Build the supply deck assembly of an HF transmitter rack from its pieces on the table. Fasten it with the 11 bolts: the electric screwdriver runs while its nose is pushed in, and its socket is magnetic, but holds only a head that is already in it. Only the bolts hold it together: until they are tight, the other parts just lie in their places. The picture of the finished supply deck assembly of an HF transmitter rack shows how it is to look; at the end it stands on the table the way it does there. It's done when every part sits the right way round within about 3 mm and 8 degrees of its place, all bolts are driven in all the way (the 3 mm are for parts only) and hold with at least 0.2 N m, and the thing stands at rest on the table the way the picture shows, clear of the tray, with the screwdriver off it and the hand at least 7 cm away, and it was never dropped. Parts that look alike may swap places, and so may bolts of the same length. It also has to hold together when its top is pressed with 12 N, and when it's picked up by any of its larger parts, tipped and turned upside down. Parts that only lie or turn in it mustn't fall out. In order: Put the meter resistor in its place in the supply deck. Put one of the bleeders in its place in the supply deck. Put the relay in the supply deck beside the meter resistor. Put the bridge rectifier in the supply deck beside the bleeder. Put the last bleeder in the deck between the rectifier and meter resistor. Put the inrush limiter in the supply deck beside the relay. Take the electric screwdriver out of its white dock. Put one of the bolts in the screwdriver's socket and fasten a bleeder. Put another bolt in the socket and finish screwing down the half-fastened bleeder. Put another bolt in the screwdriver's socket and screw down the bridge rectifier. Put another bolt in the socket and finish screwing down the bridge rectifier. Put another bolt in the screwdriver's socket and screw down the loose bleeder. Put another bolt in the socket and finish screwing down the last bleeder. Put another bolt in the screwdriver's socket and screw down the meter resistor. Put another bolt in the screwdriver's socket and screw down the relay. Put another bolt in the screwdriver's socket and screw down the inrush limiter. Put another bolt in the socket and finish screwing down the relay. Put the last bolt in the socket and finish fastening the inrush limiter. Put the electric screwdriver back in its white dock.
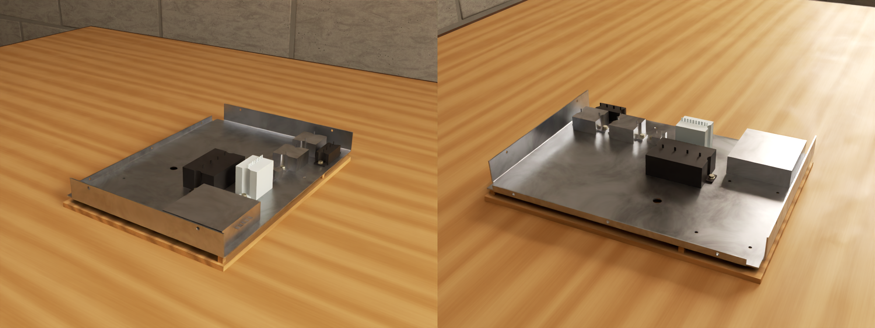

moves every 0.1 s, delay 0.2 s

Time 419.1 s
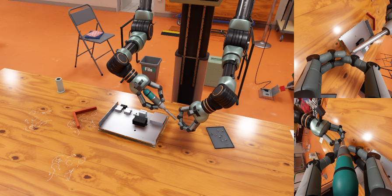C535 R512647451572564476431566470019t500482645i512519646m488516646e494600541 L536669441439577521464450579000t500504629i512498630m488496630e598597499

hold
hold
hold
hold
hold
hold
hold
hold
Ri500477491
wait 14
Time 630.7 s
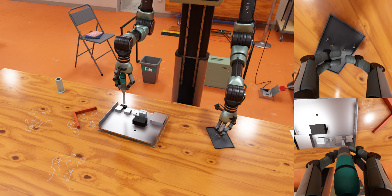C535 R471664508497600500407497537019t500482645i512520646m488516646e497608584 L596704464500600501586499551007t500512629i512488631m488489631e617608531

L500504501
hold
hold
hold
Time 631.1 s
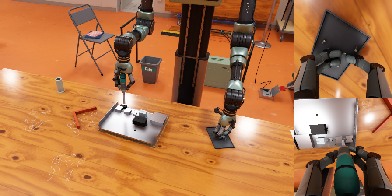C535 R471664508497600500407497537019t500482645i512520646m488516646e497608584 L596708464500600500586500550007t500512629i512488631m488489631e617608530

hold
hold
L501500501
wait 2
L501500500
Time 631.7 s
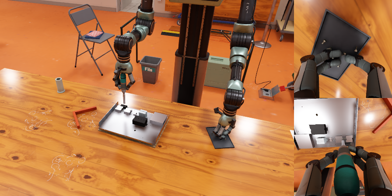C535 R471664508497600500407497537019t500482645i512520646m488516646e497608584 L596708464500600500586500550007t500512629i512488631m488489631e617608530

Lt500495500i500505500m500505500
hold
Li500505500m500505500
Lt500496500i500504500m500504500
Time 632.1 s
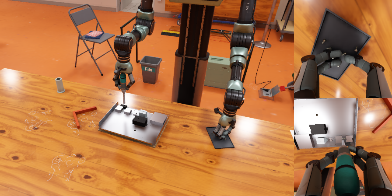C535 R471664508497600500407498537019t500482645i512520646m488516646e497608584 L597708464500600500586500550000t500509629i512492631m488492631e617608529

Lt500500499i500501499m500501499
L501498502t500498498i500502498m500503498
L500501502t500496497i500504498m500504498
hold
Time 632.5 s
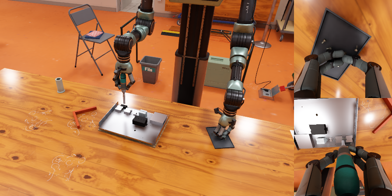C535 R471664508497600500407497537019t500482645i512520646m488516646e497608584 L597708464500600500586500550000t500507628i512495630m488495630e617608530

L500500500t500498500i500502500m500502500
Lt500499500i500501500m500501500
hold
hold
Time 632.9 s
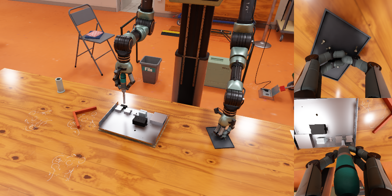C535 R471664508497600500407498537019t500482645i512520646m488516646e497608584 L597708464500600500586500550000t500506628i512496629m488497630e617608529

hold
hold
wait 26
R504496496499498498500 L500492501
R508493488498496494500 L500481501
